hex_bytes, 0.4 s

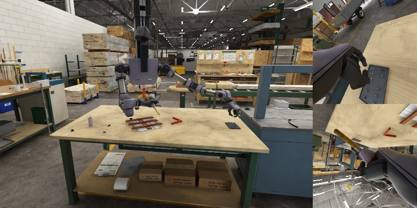R 10 290 1263, 83 -56 0, 46 69 56, 0, tips 36 62 103, 21 37 69, 5 35 69, -11 31 65, -25 29 62. L 704 523 1495, 1 100 0, -63 1 78, 2, tips 16 -34 108, 22 -59 110, 5 -44 74, -11 -40 66, -27 -38 59. Base. Camera 1384, 0 26 97, 100 0 0

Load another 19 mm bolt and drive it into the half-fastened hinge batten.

8A590973E800800800FFF80080080080080180D8008008008008008008008008007FB80296A800800800FC7800800800800800800800800800800800800800800800800800800
